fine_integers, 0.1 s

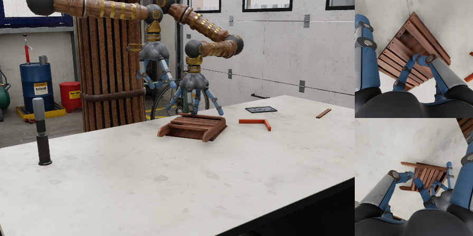R 559 -102 989, 0 0 -100, 1 100 0, 7, tips 0 -13 179, 146 0 157, 0 13 178, -143 0 160. L 558 100 842, 0 0 -100, -55 83 0, 0, tips 0 9 179, 132 0 169, 0 -9 179, -127 0 172. Base. Camera 1891 -872 1266, -80 53 -27, 55 83 -2
55908,-10187,98869,132,31390,22,663,0,-1290,17898,14611,-8,15740,-12,1333,17836,-14328,-8,16002,55787,10022,84222,9046,-30061,-52,0,0,898,17907,13225,0,16885,5,-935,17857,-12679,2,17160,0,0,0

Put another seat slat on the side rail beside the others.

55896,-10187,98874,132,31389,22,685,0,-1353,17912,14575,-9,15781,-12,1327,17837,-14758,-8,15576,55757,9977,84049,9059,-30105,48,37,0,484,17683,13489,0,16676,5,-412,17558,-12692,2,17145,0,0,0
